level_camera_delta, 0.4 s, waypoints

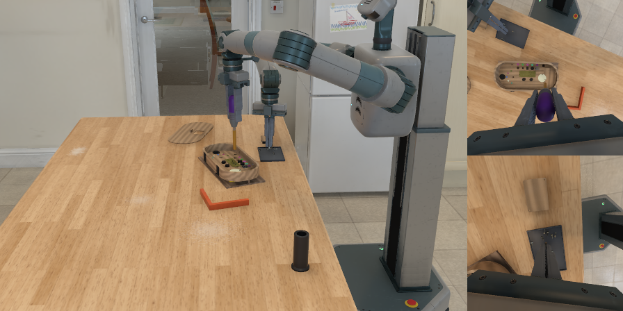R 135 764 2094, -1 99 -10, 96 -2 -28, 2. L -2 568 1831, 2 100 1, 53 0 -85, 34. Base. Camera 1562, 0 36 93, 100 1 0

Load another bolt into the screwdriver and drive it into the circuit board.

R498478499483574477501 L522496520508498503494 B500500500
